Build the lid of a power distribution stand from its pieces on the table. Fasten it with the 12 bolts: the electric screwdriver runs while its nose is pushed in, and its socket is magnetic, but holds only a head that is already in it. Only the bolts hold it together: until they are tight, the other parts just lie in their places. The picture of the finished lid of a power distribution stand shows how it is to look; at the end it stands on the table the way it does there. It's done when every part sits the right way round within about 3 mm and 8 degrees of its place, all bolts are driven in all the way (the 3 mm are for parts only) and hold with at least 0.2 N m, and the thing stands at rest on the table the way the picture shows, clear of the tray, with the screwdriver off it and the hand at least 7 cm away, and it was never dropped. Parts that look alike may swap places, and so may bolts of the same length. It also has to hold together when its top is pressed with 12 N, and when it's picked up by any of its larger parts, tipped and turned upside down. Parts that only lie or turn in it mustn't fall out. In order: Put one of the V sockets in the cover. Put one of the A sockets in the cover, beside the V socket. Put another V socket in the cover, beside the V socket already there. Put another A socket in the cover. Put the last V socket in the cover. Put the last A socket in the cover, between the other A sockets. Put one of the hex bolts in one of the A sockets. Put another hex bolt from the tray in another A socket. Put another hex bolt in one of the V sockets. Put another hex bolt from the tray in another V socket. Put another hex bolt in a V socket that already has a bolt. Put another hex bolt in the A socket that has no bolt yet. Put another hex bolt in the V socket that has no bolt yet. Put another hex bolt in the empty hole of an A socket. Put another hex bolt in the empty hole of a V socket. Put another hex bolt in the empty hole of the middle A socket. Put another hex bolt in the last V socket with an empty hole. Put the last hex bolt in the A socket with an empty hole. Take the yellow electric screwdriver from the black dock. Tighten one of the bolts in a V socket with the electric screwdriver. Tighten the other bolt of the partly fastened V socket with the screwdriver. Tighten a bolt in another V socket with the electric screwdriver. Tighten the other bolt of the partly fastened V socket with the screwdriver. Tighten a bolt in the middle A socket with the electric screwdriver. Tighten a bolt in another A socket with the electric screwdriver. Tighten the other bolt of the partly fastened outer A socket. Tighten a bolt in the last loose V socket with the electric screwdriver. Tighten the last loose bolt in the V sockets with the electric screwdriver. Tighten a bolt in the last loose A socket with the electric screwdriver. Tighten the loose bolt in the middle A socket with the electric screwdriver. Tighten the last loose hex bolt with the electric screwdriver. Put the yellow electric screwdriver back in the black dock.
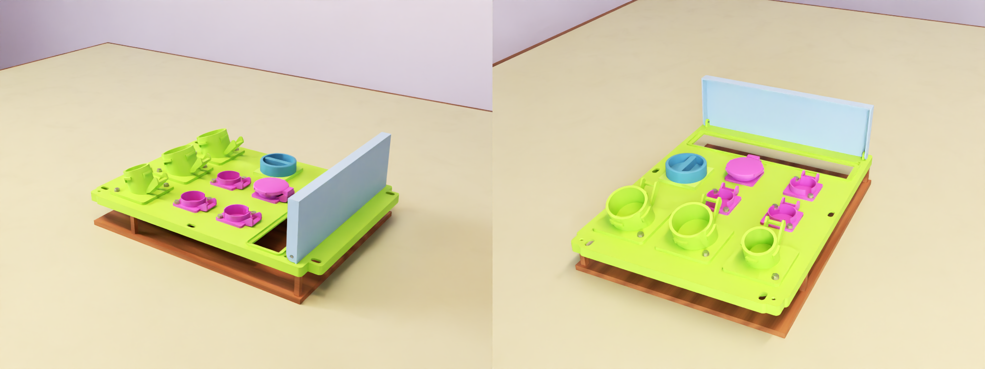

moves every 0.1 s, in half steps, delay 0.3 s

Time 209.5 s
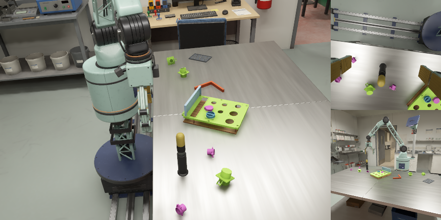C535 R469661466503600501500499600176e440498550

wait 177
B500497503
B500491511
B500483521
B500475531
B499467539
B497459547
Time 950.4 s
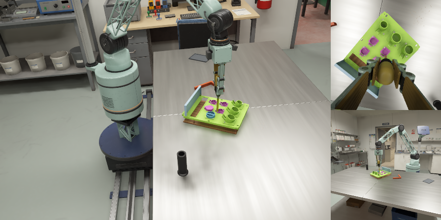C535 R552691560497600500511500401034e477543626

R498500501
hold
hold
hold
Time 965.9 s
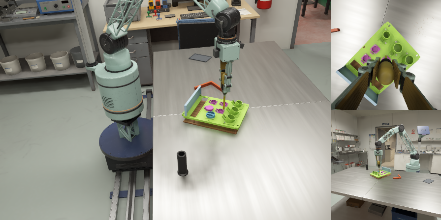C535 R561691564497600500516500401034e482545627

hold
hold
R500498500498500501500
hold
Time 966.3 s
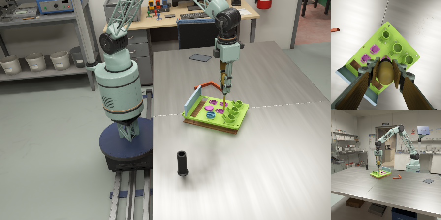C535 R561691564497600500516501401034e482546627

R500498500
hold
R500500500
R500504500
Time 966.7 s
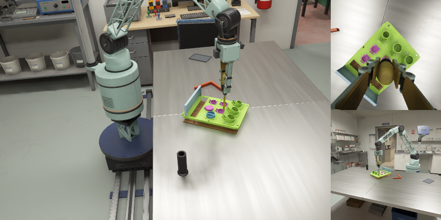C535 R561692564497600500516500401034e482546627

R500506500
R500508500
R500512500
hold
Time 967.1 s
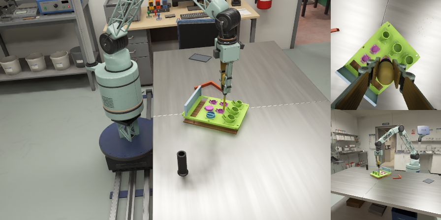C535 R561692564497600500516500401034e483546627

R500510500
hold
R499510498
hold
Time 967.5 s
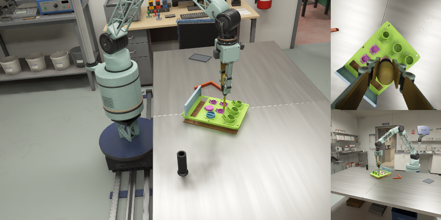C535 R561692564497600500516500401034e483546627

hold
R498510501
hold
hold
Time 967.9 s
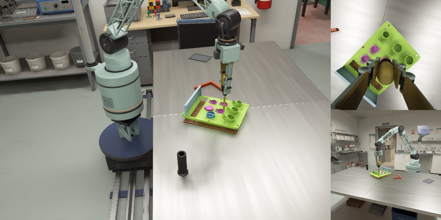C535 R561693564497600500516501401034e483547627

R500508500
hold
hold
hold
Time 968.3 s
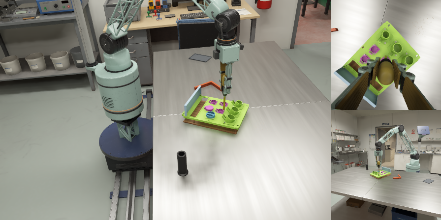C535 R561693564497600499516500401034e483546627

hold
R500510500
hold
hold
